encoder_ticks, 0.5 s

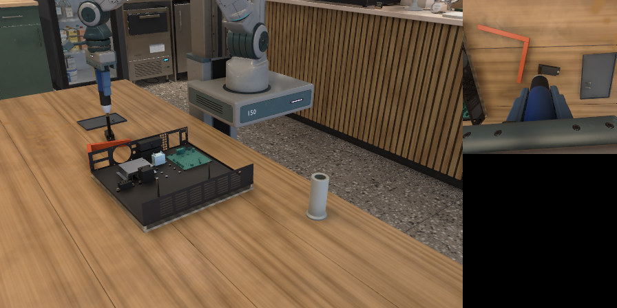R joints 67 35 -50 111 34 51 -48, -69 -451 930, 0 0 -100, -100 -5 0, 32. Torso joints 501. Base. Camera 1146 -868 1304, -72 54 -43, 59 81 0
2812,2444,1474,3306,2440,2630,1499,32,501,0,0,2048

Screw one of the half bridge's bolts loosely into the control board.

2818,2431,1485,3310,2423,2627,1452,0,501,0,0,2048
